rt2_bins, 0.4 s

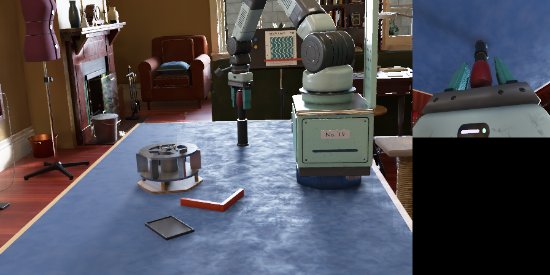R 279 -416 158, 0 0 -100, 64 -77 0, 58. Camera 162 1527 528, 13 -96 -25, -99 -12 -5

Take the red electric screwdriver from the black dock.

0 128 128 128 128 128 128 199
